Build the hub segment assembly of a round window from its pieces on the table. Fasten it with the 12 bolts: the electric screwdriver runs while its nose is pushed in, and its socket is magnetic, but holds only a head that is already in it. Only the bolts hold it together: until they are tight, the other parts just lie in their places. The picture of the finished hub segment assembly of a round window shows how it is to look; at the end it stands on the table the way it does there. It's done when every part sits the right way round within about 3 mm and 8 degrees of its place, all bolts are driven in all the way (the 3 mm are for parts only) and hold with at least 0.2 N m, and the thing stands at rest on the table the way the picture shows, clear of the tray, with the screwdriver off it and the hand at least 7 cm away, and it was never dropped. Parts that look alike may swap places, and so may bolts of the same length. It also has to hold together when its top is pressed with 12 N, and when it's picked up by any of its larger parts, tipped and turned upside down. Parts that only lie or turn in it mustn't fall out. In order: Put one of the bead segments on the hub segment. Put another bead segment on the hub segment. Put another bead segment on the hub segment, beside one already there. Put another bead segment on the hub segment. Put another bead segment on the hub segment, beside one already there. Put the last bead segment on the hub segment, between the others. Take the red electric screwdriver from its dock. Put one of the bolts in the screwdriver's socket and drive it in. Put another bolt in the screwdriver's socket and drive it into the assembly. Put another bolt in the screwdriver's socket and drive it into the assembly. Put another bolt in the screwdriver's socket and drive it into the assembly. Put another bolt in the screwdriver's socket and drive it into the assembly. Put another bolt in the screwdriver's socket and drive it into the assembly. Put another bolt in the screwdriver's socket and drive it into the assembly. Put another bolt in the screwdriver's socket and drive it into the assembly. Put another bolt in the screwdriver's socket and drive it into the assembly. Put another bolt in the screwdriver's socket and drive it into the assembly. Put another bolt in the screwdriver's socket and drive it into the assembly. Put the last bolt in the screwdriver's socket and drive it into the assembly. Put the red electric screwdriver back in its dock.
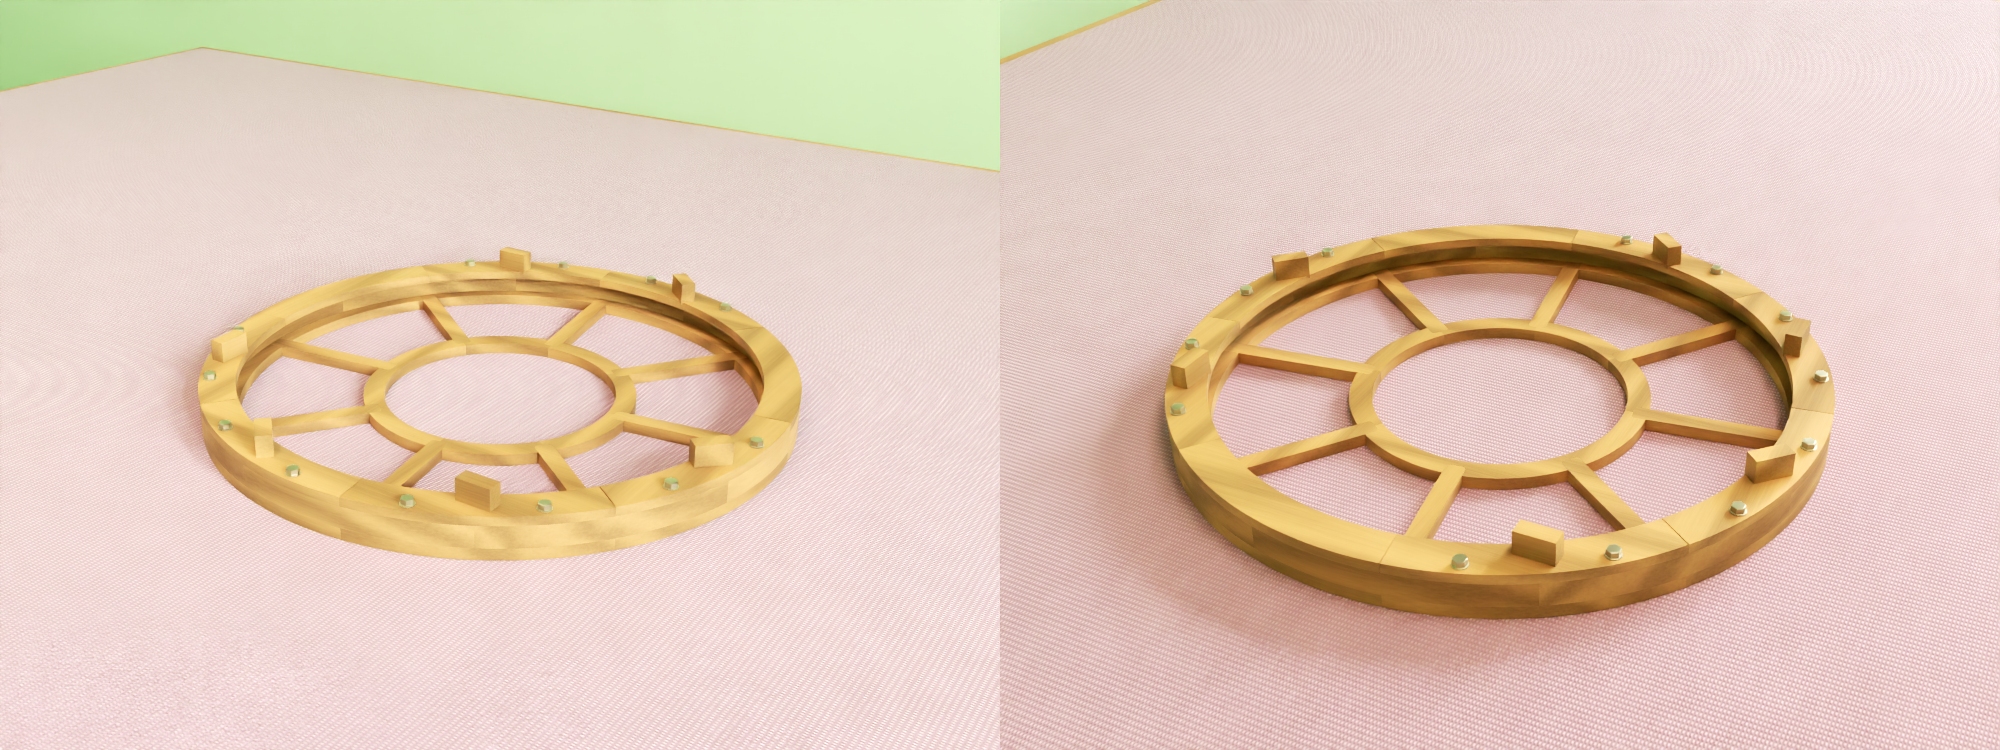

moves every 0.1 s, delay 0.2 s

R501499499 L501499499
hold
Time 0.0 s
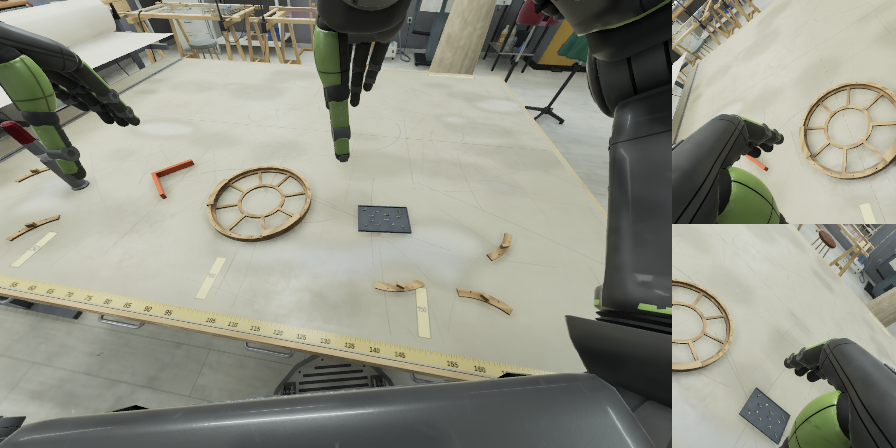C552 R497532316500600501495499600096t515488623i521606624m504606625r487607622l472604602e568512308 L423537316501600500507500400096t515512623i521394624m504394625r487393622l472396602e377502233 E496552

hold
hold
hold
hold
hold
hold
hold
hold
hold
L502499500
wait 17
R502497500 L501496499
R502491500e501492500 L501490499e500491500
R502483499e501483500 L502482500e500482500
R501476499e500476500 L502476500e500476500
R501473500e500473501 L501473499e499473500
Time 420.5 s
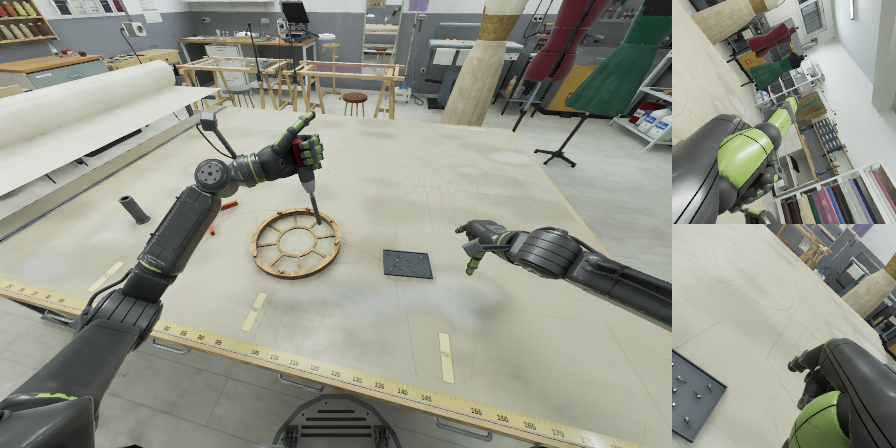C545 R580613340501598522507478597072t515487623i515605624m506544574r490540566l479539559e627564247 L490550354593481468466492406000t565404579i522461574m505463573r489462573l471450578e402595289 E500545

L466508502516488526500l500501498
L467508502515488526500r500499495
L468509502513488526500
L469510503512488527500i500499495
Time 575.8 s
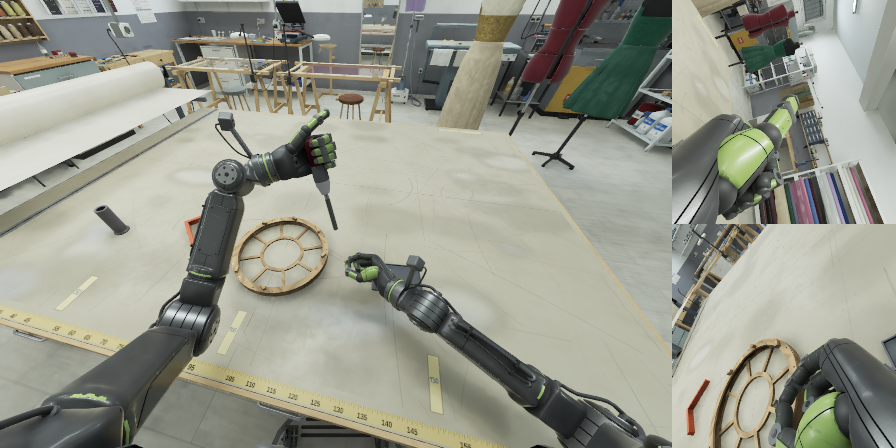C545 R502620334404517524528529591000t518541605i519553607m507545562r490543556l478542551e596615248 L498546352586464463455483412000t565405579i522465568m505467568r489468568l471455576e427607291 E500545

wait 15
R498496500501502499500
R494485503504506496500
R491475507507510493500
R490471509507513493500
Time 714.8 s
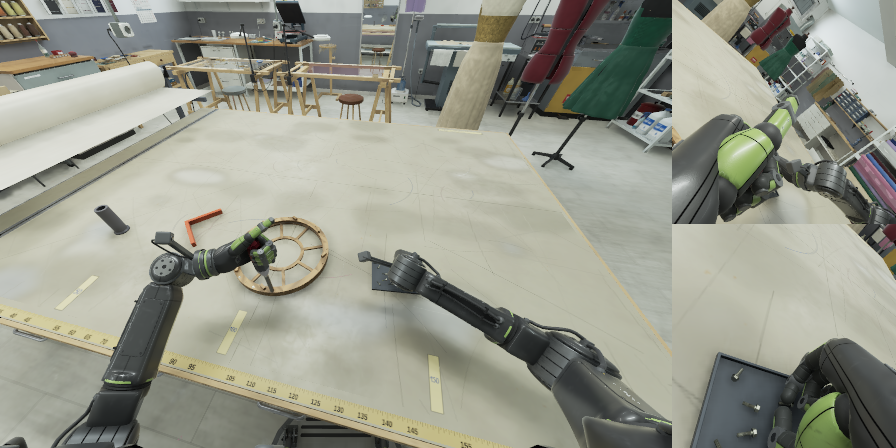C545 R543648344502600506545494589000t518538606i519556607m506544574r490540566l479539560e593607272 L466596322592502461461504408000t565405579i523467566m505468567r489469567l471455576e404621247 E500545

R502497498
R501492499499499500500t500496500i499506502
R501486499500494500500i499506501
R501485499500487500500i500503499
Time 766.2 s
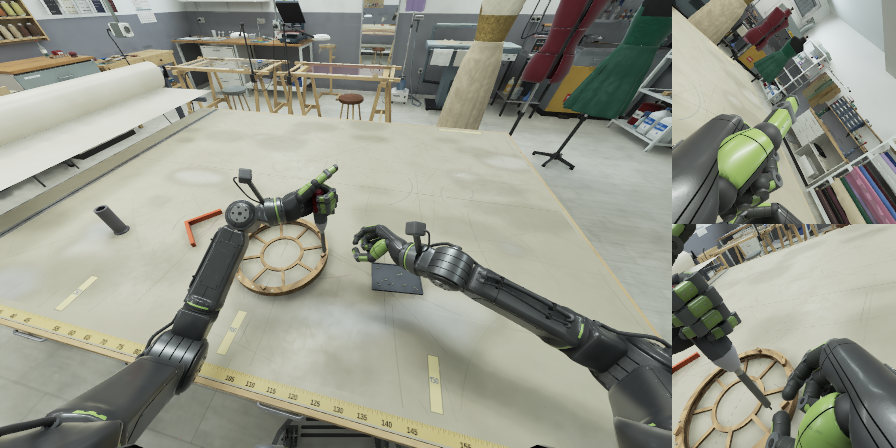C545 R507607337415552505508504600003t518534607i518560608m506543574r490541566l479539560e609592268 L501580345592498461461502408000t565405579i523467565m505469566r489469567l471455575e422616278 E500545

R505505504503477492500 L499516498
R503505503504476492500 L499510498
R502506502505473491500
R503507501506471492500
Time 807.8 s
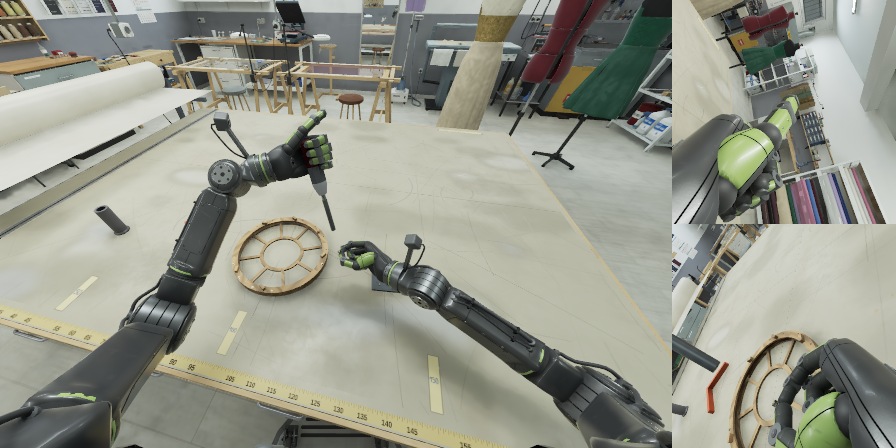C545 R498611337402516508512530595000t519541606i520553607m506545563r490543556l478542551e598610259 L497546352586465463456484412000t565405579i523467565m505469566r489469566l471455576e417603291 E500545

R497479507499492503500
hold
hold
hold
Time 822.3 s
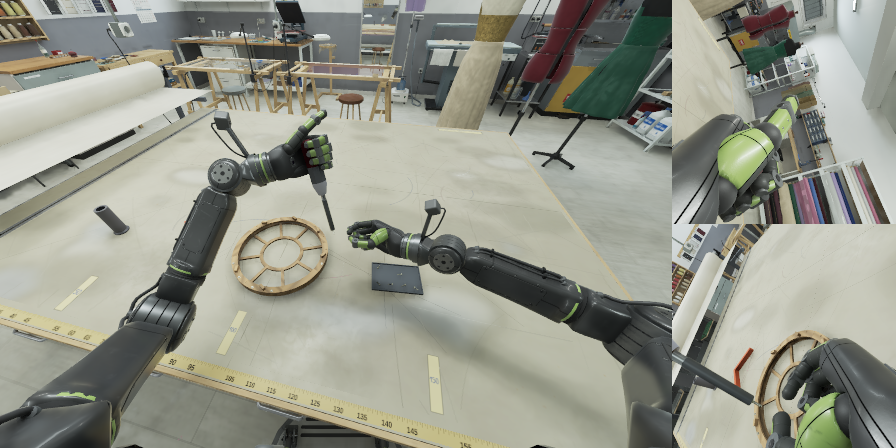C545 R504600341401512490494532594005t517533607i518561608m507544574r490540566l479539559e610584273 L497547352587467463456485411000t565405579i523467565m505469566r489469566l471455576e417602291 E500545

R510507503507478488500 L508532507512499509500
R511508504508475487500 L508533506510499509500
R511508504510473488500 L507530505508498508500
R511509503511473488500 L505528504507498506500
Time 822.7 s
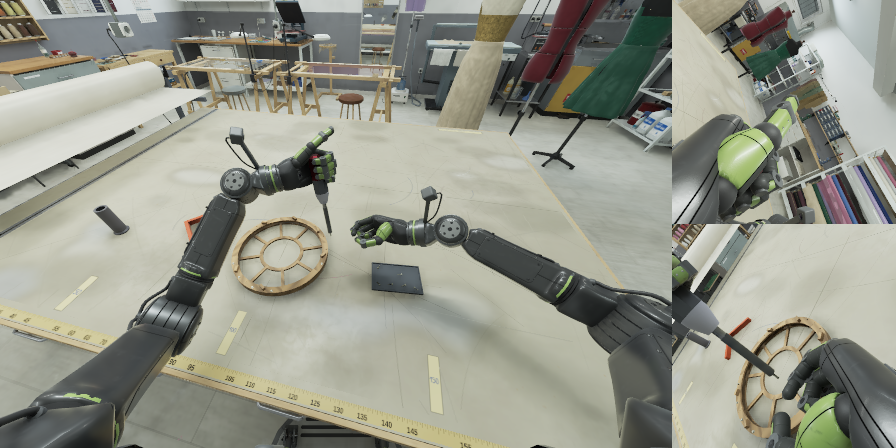C545 R508605342411529465473528592005t517533607i518562608m507544574r490540566l479539559e608584277 L500561355590482460459493409000t565405579i523467565m505469566r489469566l471455576e419604290 E500545

R510511503512474488500 L504526503507499505500
R510511502514474489500 L504525502507499506500
R510510501514473491500 L503524502506499506500
R510510501515473492500 L503524502505499505500
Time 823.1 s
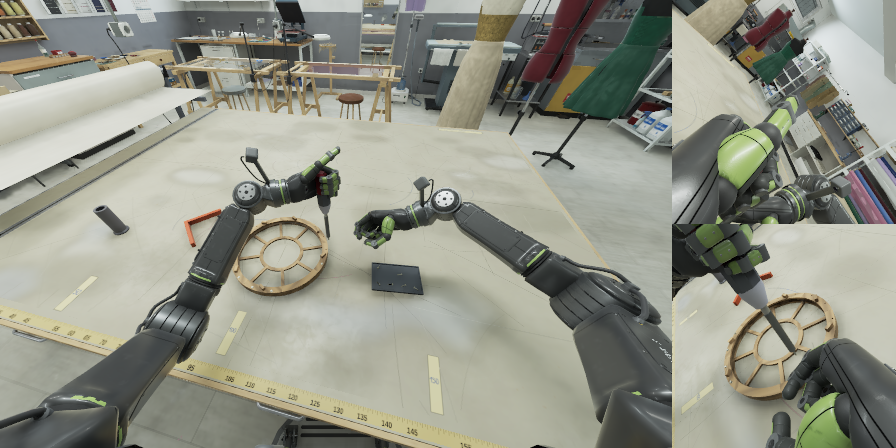C545 R514610343437551441442520579005t517533607i518562608m507544574r490540566l479539559e599584287 L503574357592495461461500408000t565405579i523467565m505469566r489469566l471455576e422607289 E500545

R510510500516474493500 L503524501504500504500
R510510500516474495500 L502522500
R510510500516474496500 L500519499
R509511499516473497500 L499511499
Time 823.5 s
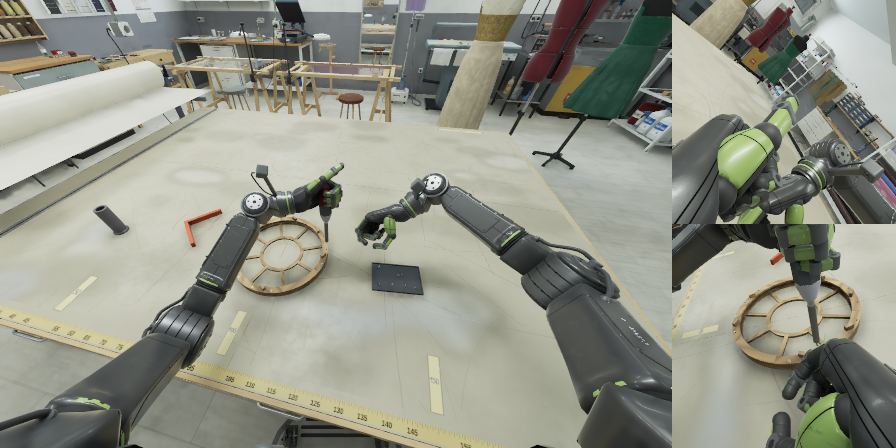C545 R520616344469570436417513554005t517533607i518562608m507544574r490540566l479539559e590581295 L505586358592503461461504408000t565405579i523467565m505469566r489469566l471455576e424609287 E500545

R510511499517474499500e488493509
R513514499517474501500
R516516500516474502500 L500498498
R516519500515474504500
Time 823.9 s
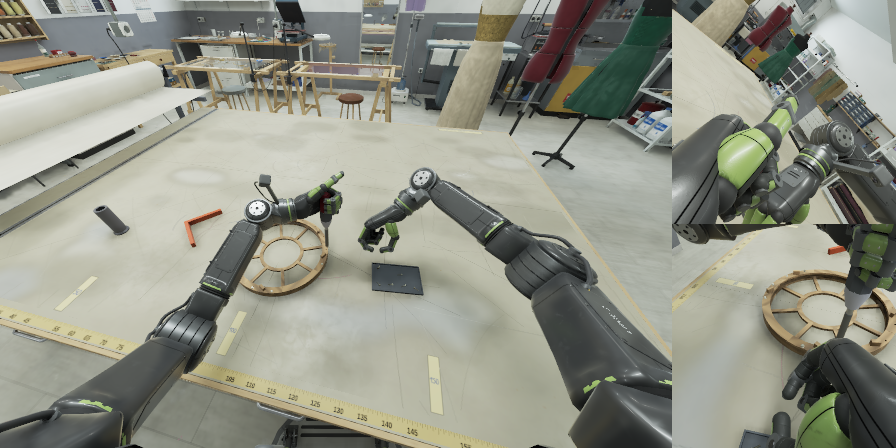C545 R526622344496586449402506519005t517533607i518562608m507544574r490540566l479539559e584579299 L505591358592502461461504408000t565405579i523467565m505469566r489469566l471455576e425611285 E500545

R516519500516474506500
R517519500515474507500e501500500
R518518500514473508500
R518519500513473510500
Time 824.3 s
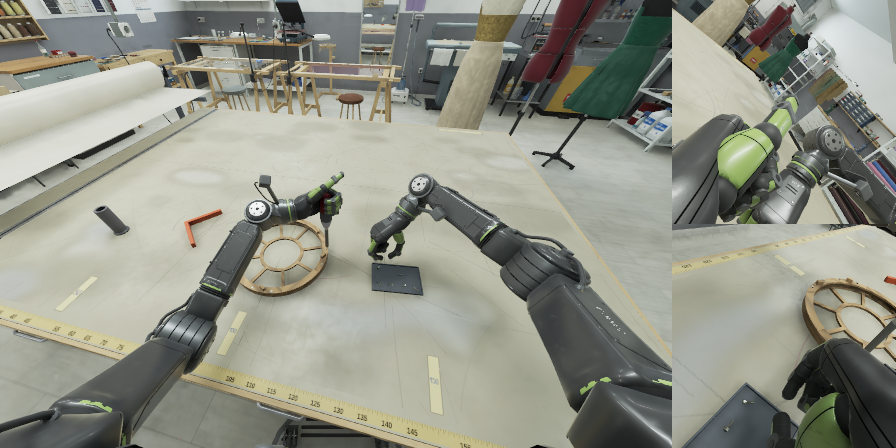C545 R533631345505596471402500480005t517533607i518562608m507544574r490540566l479539559e583580300 L505591358592503461461503408000t565405579i523467565m505469566r489469566l471455576e425611285 E500545

R517519499512475511500
R513516499509480509500
R510511499506485507500
R504505499503492504500
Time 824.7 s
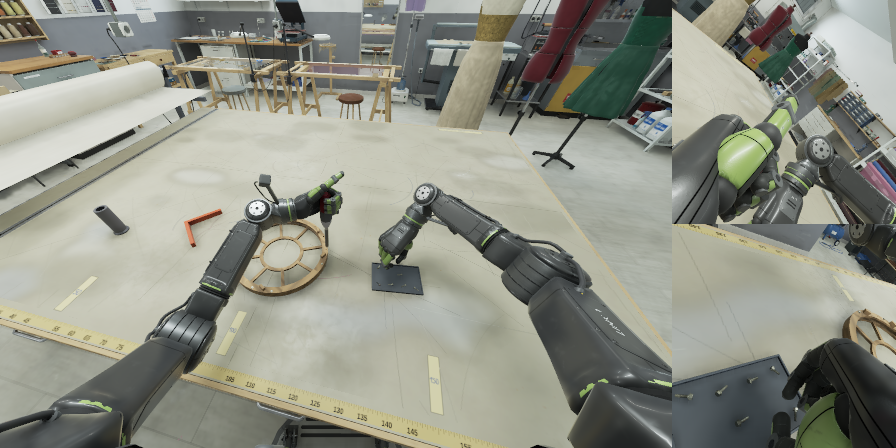C545 R541640346498600491418494444005t517533607i518562608m507544574r490540566l479539559e583582299 L505591358592503461461503408000t565405579i523467565m505469566r489469566l471455576e425611285 E500545

hold
hold
R500498499
hold
hold
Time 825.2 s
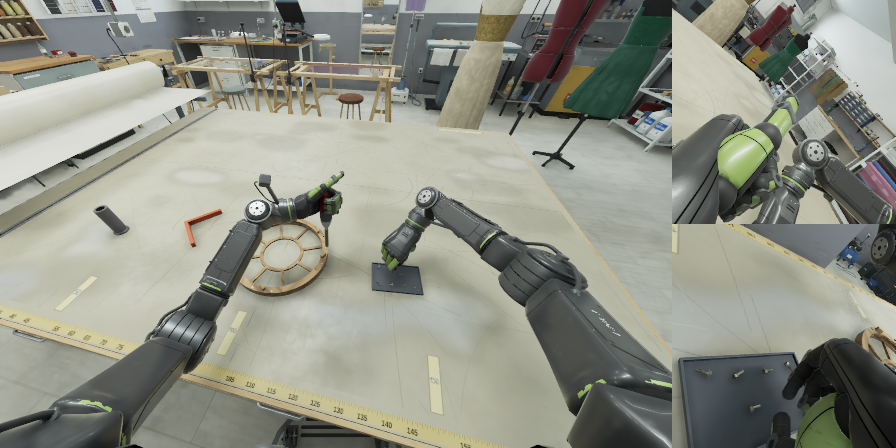C545 R543642347494600495424492435005t517533607i518562608m507544574r490540566l479539559e583583298 L505591358592503461461503408000t565405579i523467565m505469566r489469566l471455576e425611285 E500545

hold
hold
hold
hold
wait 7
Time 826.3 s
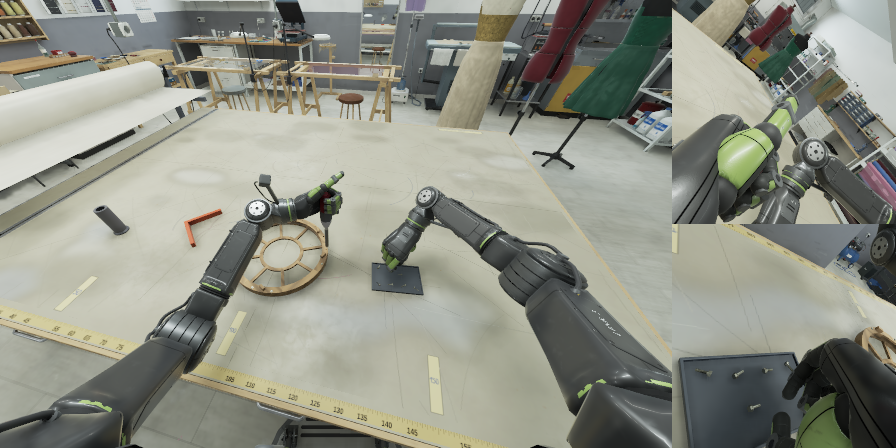C545 R543642347494600495424492435005t517533607i518562608m507544574r490540566l479539559e582583299 L505591358592503461461503408000t565405579i523467565m505469566r489469566l471455576e425611285 E500545

hold
hold
hold
hold
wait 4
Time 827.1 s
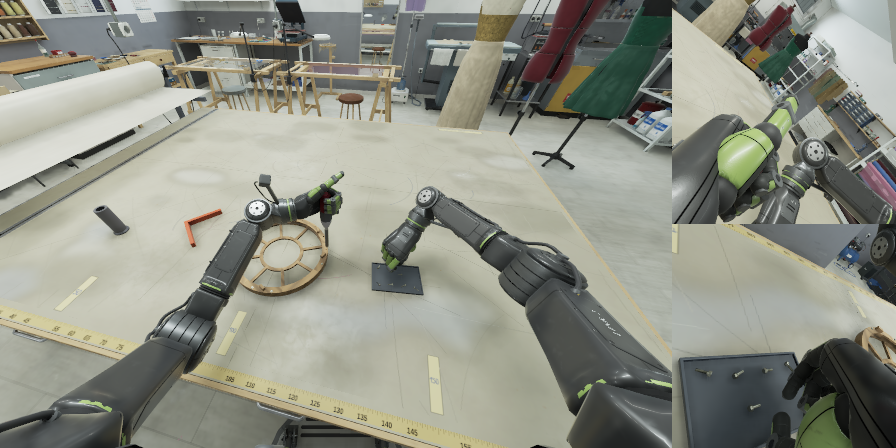C545 R543642347494600495424492435005t517533607i518562608m507544574r490540566l479539559e583583299 L505591358592503461461503408000t565405579i523467565m505469566r489469566l471455576e425611285 E500545

hold
hold
hold
hold
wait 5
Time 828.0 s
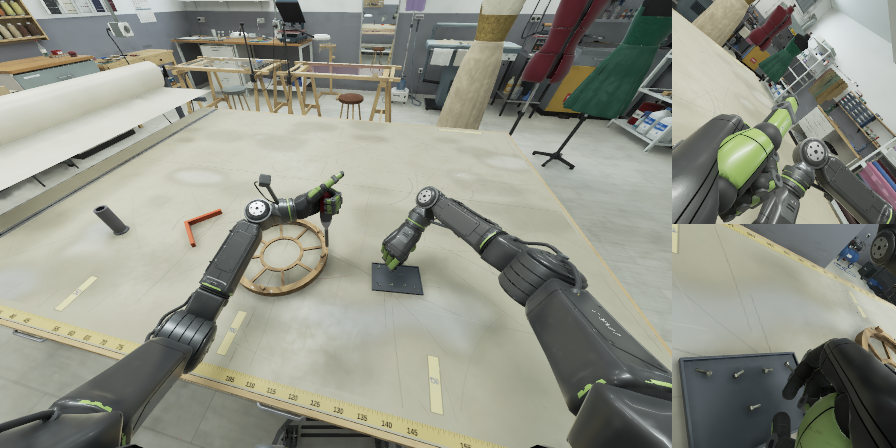C545 R543642347494600495424492435005t517533607i518562608m507544574r490540566l479539559e583583299 L505591358592503461461503408000t565405579i523467565m505469566r489469566l471455576e425611285 E500545

hold
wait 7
L499499499
L498502500
L497505500
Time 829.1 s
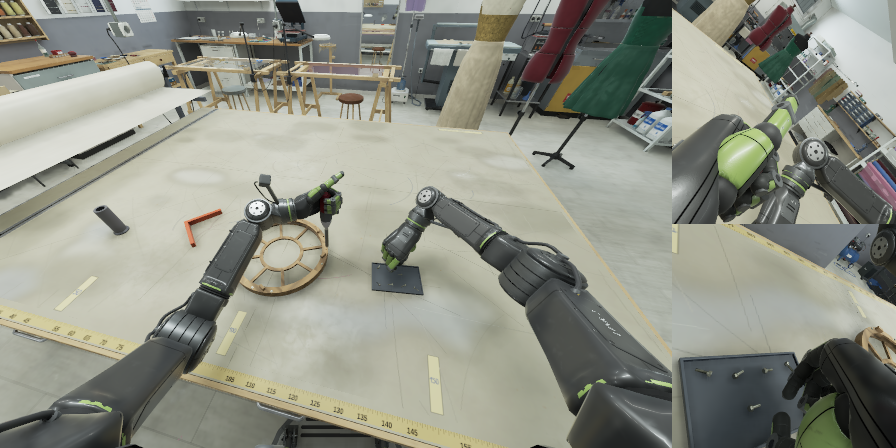C545 R543642347494600495424492435005t517533607i518562608m507544574r490540566l479539559e583583299 L505591358592503461461503408000t565405579i523467565m505469566r489469566l471455576e425611285 E500545

hold
L499500499
L500500499
hold
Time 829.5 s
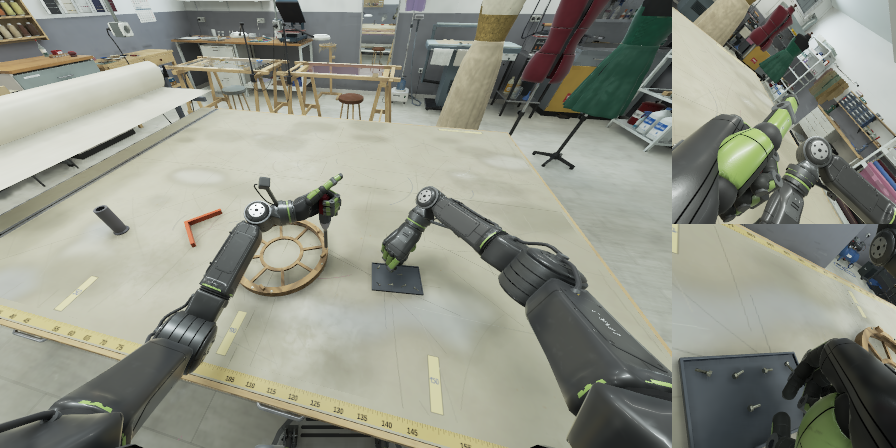C545 R543642347494600495424492435005t517533607i518562608m507544574r490540566l479539559e583583299 L504593359592503461461503408000t565405579i523467565m505469566r489469566l471455576e425611285 E500545

L500500499
L499500499
L499500499
L500500499
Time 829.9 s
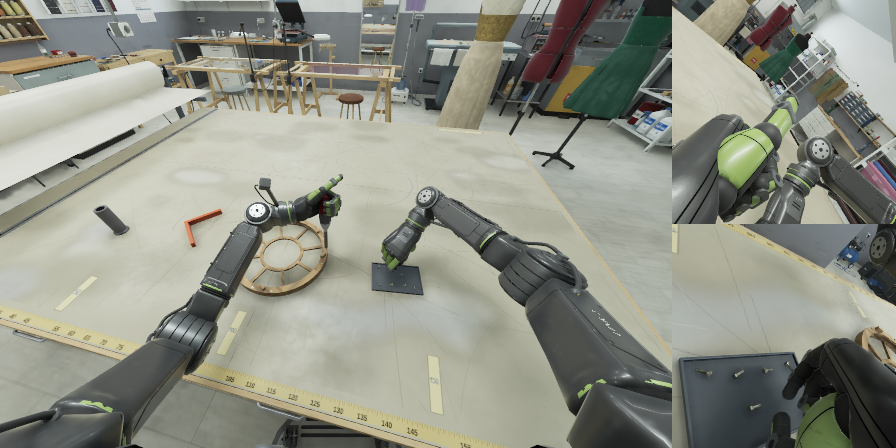C545 R543642347494600495424492435005t517533607i518562608m507544574r490540566l479539559e583583299 L504593359592503461461503408000t565405579i523467565m505469566r489469566l471455576e425611285 E500545

L500501498
L500501498
hold
hold
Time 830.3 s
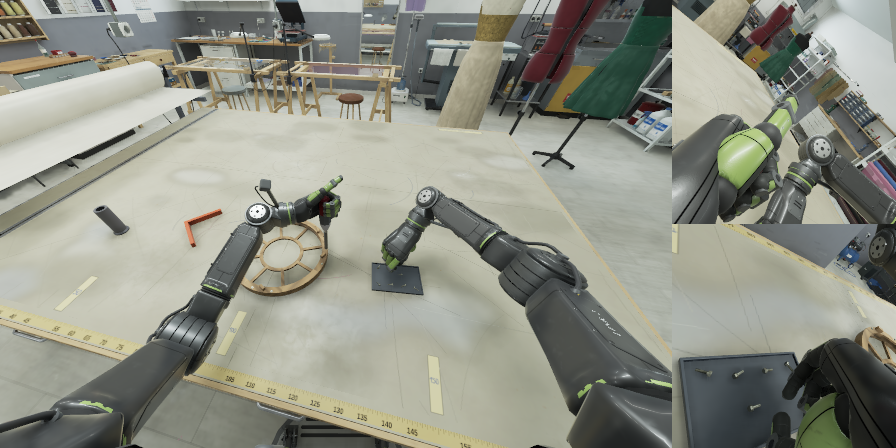C545 R543642347494600495424492435005t517533607i518562608m507544574r490540566l479539559e582583299 L504594359592503461461503408000t565405579i523467565m505469566r489469566l471455576e426611285 E500545

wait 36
L500499499
L500502499
L500504499
L499506498
L499506499
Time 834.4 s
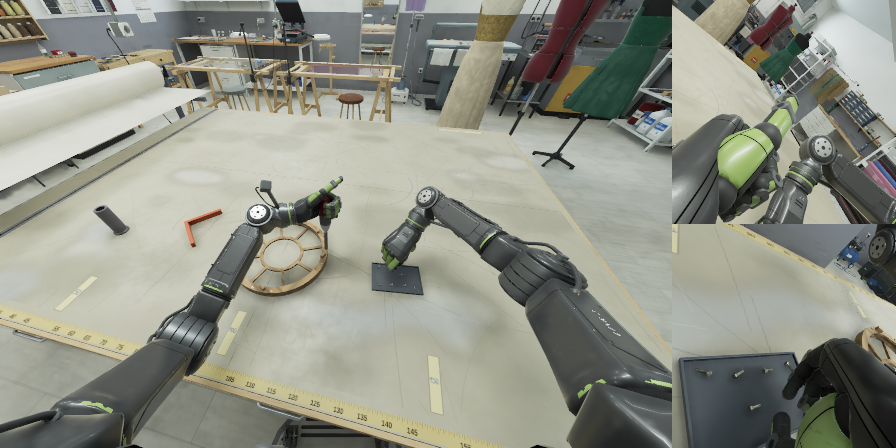C545 R543642347494600495424492435005t517533607i518562608m507544574r490540566l479539559e583583299 L504595359592503461461504408000t565405579i523467565m505469566r489469566l471455576e426612285 E500545

L499505499
L500505499
hold
L499505499
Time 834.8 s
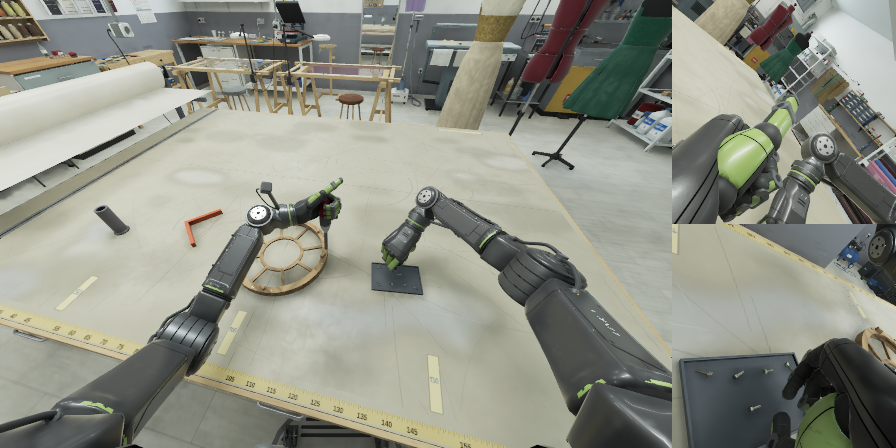C545 R543642347494600495424492435005t517533607i518562608m507544574r490540566l479539559e582583299 L504596359592503461461504408000t565405579i523467565m505469566r489469566l471455576e426612285 E500545

hold
L499505499
L499505500
L499506499
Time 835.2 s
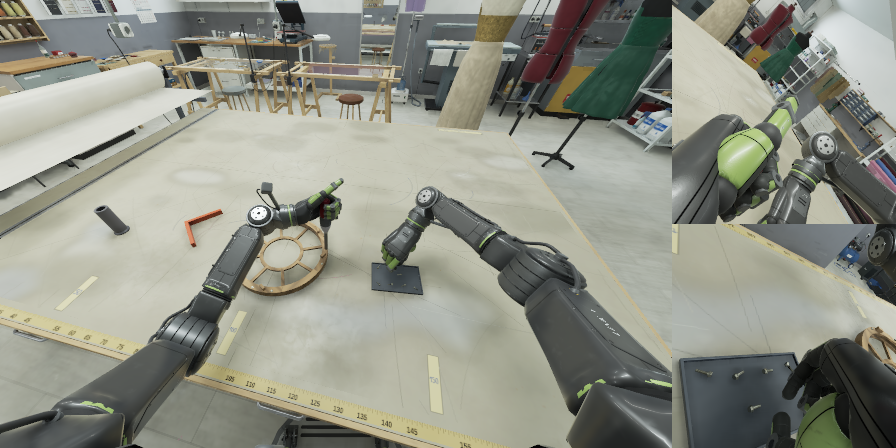C545 R543642347494600495424492435005t517533607i518562608m507544574r490540566l479539559e582583299 L504596359592504461461504408000t565405579i523467565m505469566r489469566l471455576e426612285 E500545

hold
hold
hold
hold
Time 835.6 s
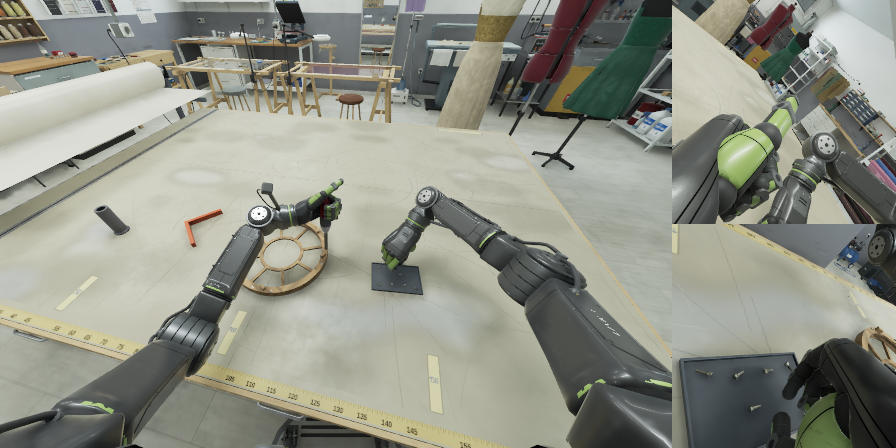C545 R543642347494600495424492435005t517533607i518562608m507544574r490540566l479539559e582583299 L504597359592504461461504408000t565405579i523467565m505469566r489469566l472455576e426612285 E500545

hold
L498506499
hold
hold
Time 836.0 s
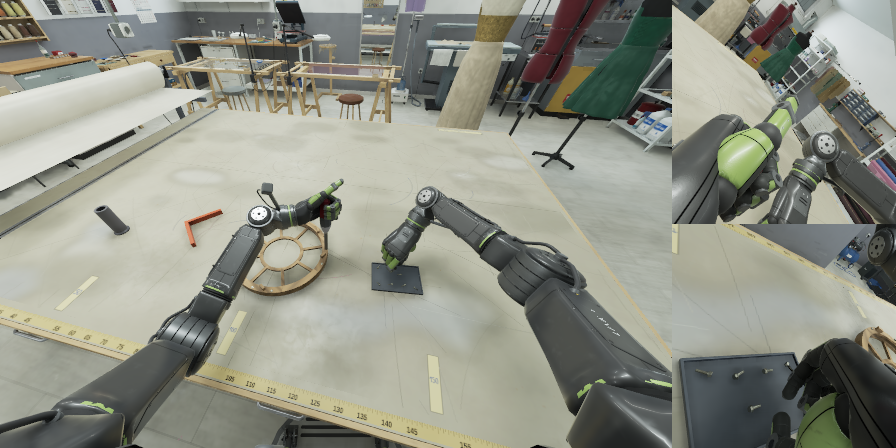C545 R543642347494600495424492435005t517533607i518562608m507544574r490540566l479539559e582583299 L504597359592504461461504408000t565405579i523467565m505469566r489469566l472455576e426612285 E500545

hold
hold
hold
hold
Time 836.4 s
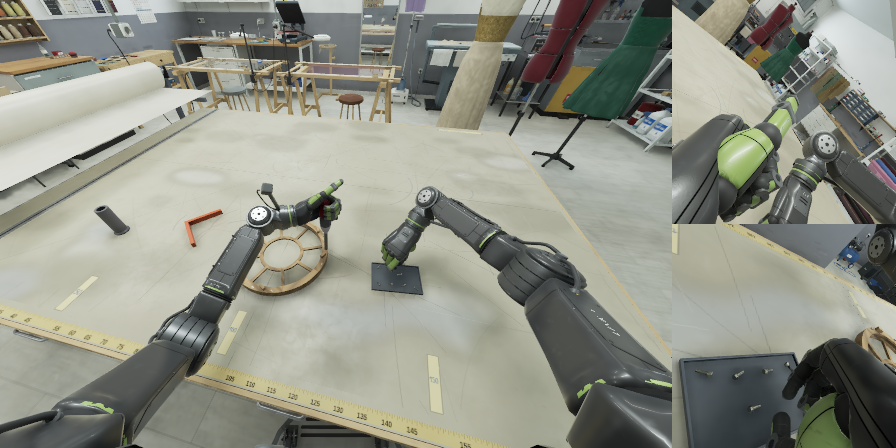C545 R543642347494600495424492435005t517533607i518562608m507544574r490540566l479539559e582583299 L504597359592504461461504408000t565405579i523467565m505469566r489469566l472455576e426612285 E500545

L499506500
hold
hold
hold
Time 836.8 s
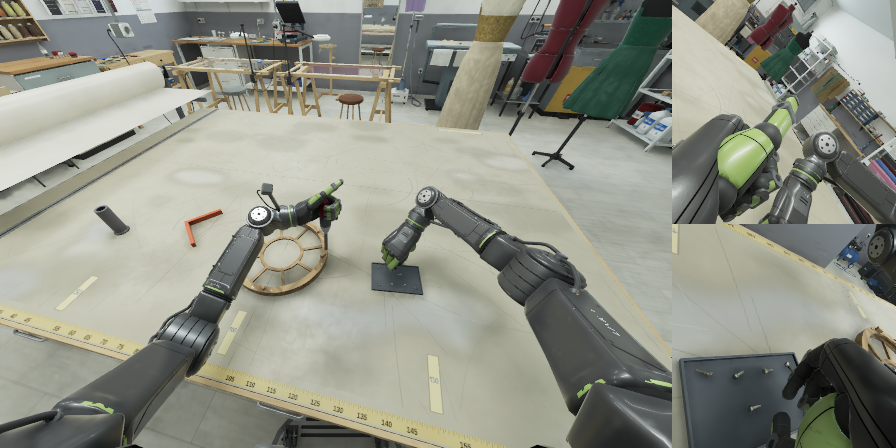C545 R543642347494600495424492435005t517533607i518562608m507544574r490540566l479539559e582583299 L504597359592504461461504408000t565405579i523467565m505469566r489469566l472455576e426612285 E500545

hold
hold
hold
L498506499
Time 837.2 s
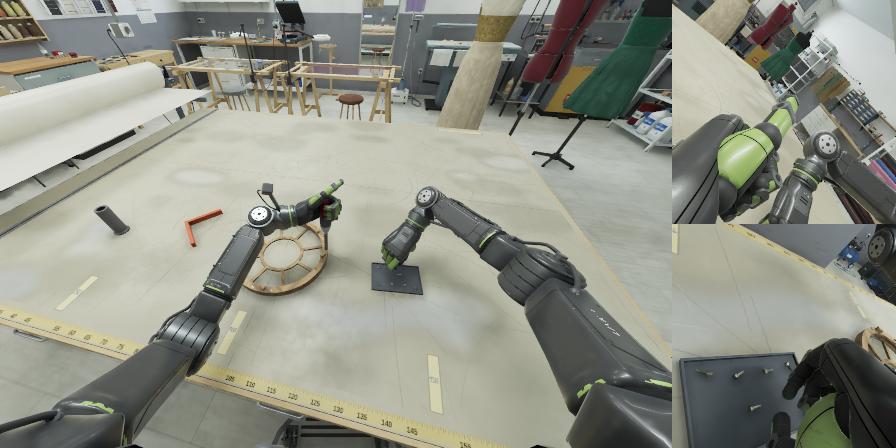C545 R543642347494600495424492435005t517533607i518562608m507544574r490540566l479539559e582583299 L504597359592504461461504408000t565405579i523467565m505469566r489469566l472455576e426612285 E500545

hold
hold
hold
hold
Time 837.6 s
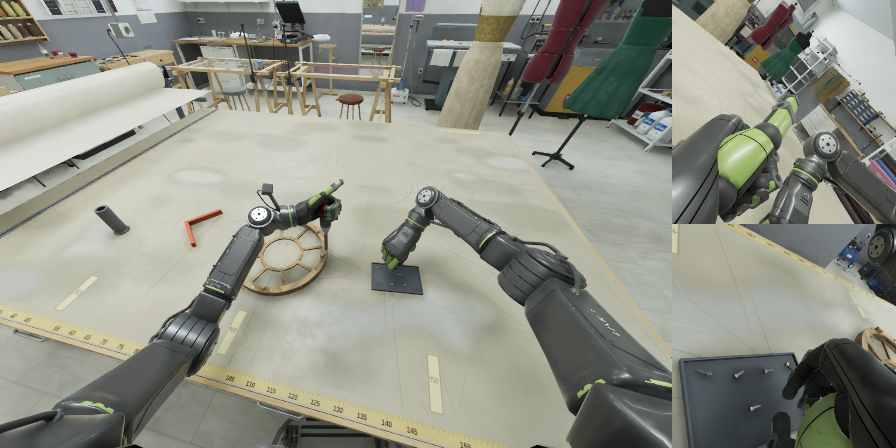C545 R543642347494600495424492435005t517533607i518562608m507544574r490540566l479539559e582583299 L504597359592504461461504408000t565405579i523467565m505469566r489469566l472455576e426612285 E500545

L499506499
hold
hold
hold
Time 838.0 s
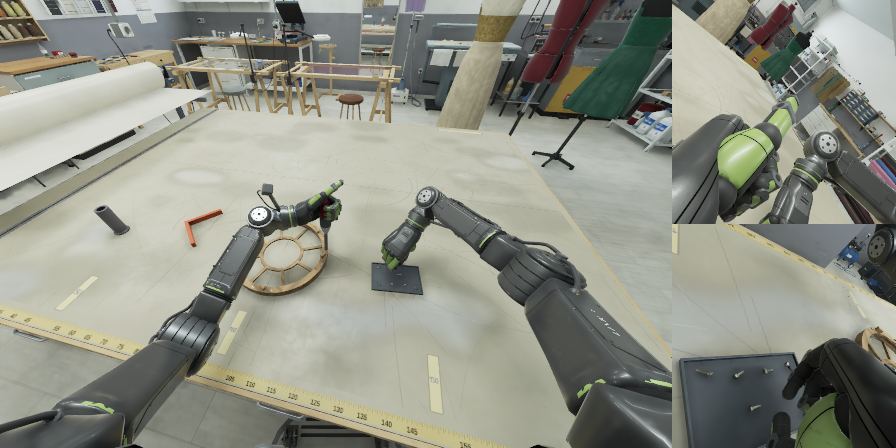C545 R543642347494600495424492435005t517533607i518562608m507544574r490540566l479539559e582583299 L504598359592504461461504408000t565405579i523467565m505469566r489469566l472455576e426612285 E500545

hold
hold
L499506499
hold
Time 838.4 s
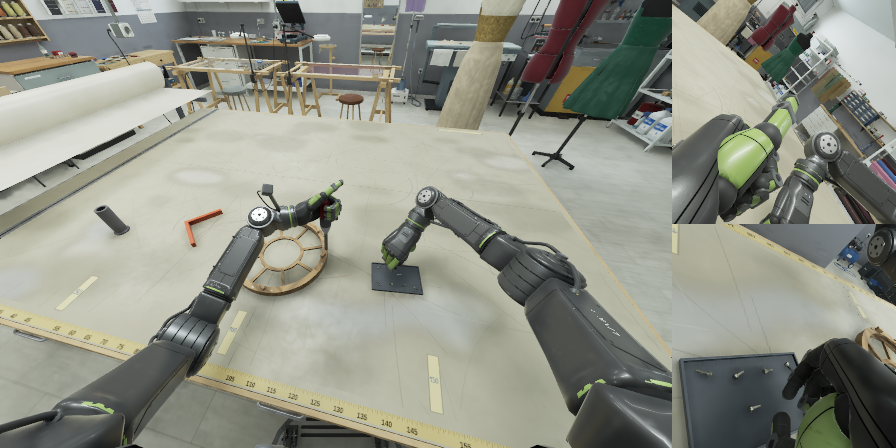C545 R543642347494600495424492435005t517533607i518562608m507544574r490540566l479539559e582583299 L504598359592504462462504408000t565405579i523467565m505469566r489469566l472455576e426612285 E500545

hold
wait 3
Le535513491
hold
hold
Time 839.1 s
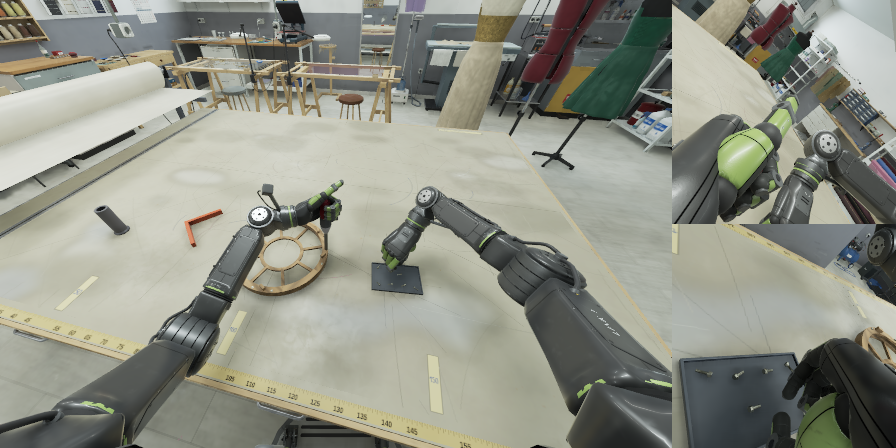C545 R543642347494600495424492435005t517533607i518562608m507544574r490540566l479539559e582583299 L504598359592505461461504408000t565405579i523467565m505469566r489469566l472455576e426612285 E500545

hold
hold
hold
hold
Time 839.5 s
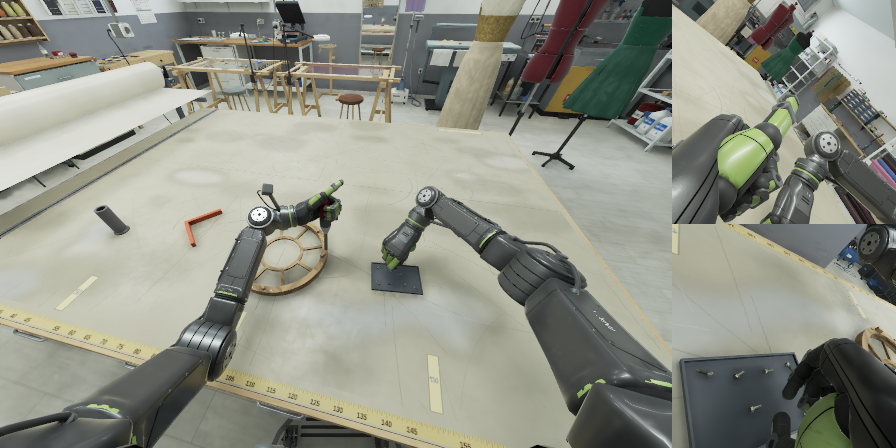C545 R543642347494600495424492435005t517533607i518562608m507544574r490540566l479539559e582583299 L504597359592505462461504408000t565405579i523467565m505469566r489469566l472455576e435615283 E500545

hold
hold
hold
hold
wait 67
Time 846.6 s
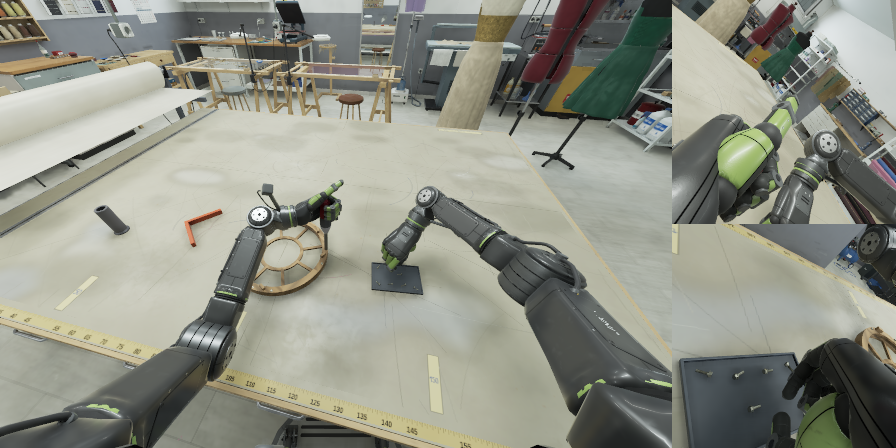C545 R543642347494600495424492435005t517533607i518562608m507544574r490540566l479539559e582583299 L504597359592505461461504408000t565405579i523467565m505469566r489469566l472455576e435615283 E500545

hold
hold
hold
hold
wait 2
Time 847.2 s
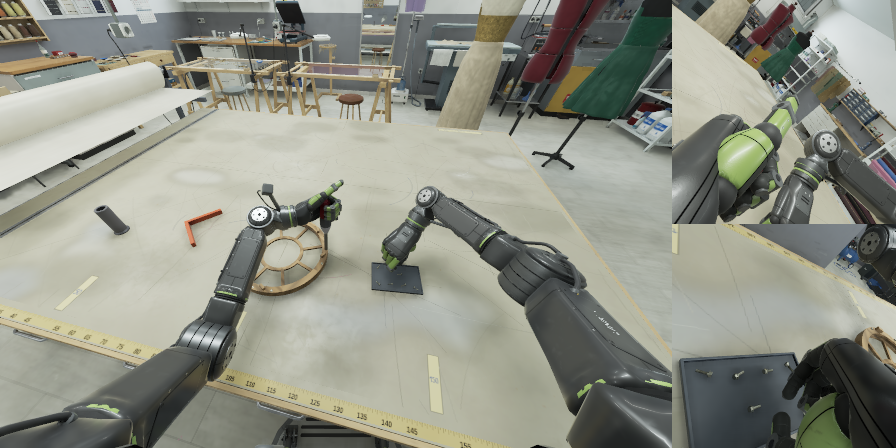C545 R543642347494600495424492435005t517533607i518562608m507544574r490540566l479539559e582583299 L504597359592505461461504408000t565405579i523467565m505469566r489469566l472455576e435615283 E500545

hold
Rt500499500
R501503498500501500500 L498505499
R503509496500503500500 L498503499e496500499
R505512494501504500500 L498501499
R504510493501504500500 L498500499e494498500
R503507494 L499499499e493498501
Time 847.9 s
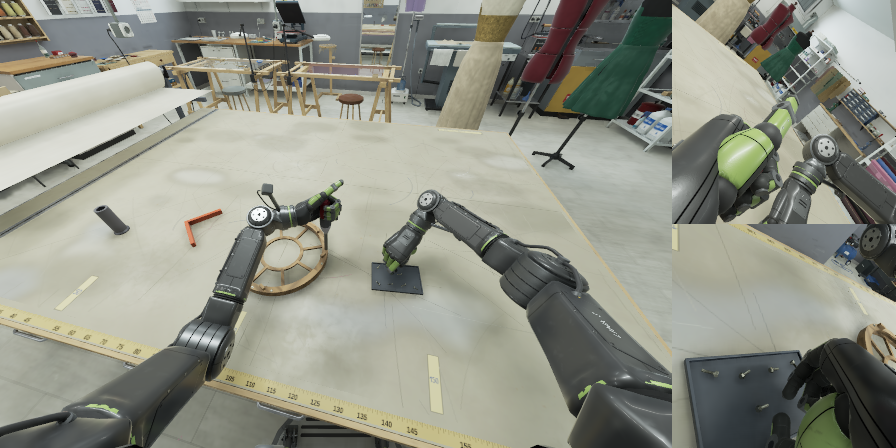C545 R544645346494600495422492438006t517532607i518562608m507544574r490540566l479539559e583584298 L504597359592504461461504408000t565405579i523467565m505469566r489469566l472455576e434614283 E500545

R501504497 L499498500e494498501
R500503499
R500502499
R500502498
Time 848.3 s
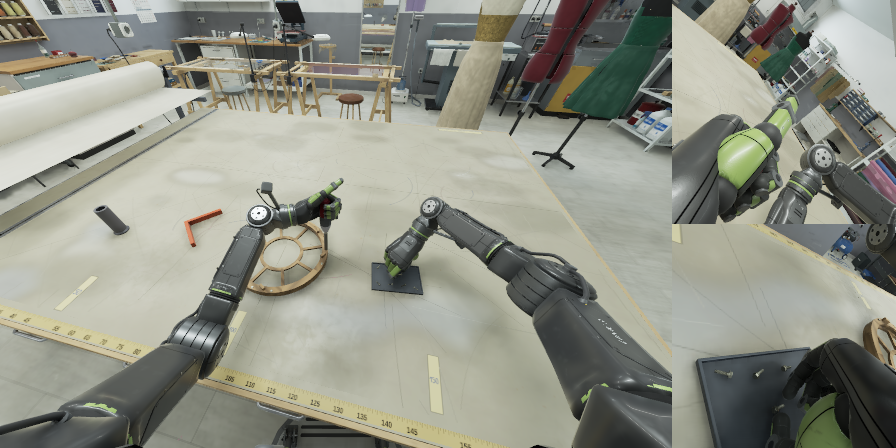C545 R545648344494600496421492440006t517532607i518562608m507544574r490540566l479539559e586586295 L504596359592504461461503408000t565405579i523467565m505469566r489469566l471455576e431613284 E500545

R500502499
R500503499
R499504498
hold
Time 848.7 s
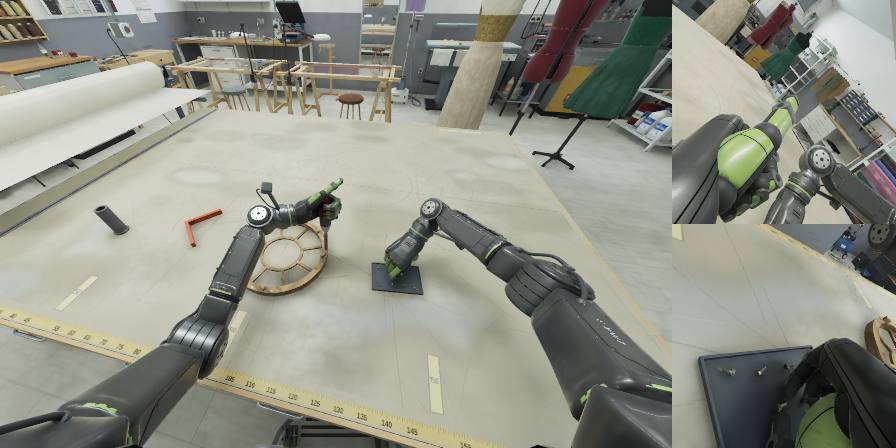C545 R545649344494600496420492440005t517533606i518562608m507544574r490540566l479539559e585586296 L504596359592503461461504408000t565405579i523467565m505469566r489469566l471455576e431613284 E500545

Ri500501500
Rt500503501i500497500
Rt501502500i501497499r500500499
Rt501505498i501495497m500500497r500500497l500500498
